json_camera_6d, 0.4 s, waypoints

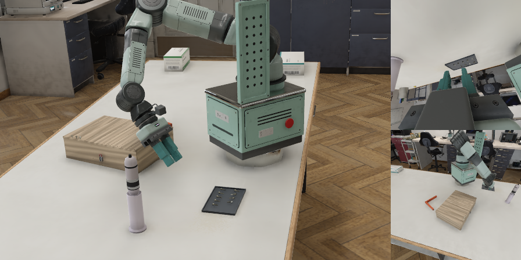R -66 85 1592, 57 82 -6, 56 -34 75, 28. Camera 772, -5 -93 -37
{"arm": {"position": [-0.066, 0.085, 1.592], "rotation": [-0.597, 0.465, 0.654, 0.564, -0.336, 0.754], "gripper": 0.028}}

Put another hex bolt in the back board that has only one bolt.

{"arm": {"position": [0.034, 0.137, 1.524], "rotation": [-0.439, 0.766, 0.469, 0.306, -0.364, 0.880], "gripper": 0.028}}
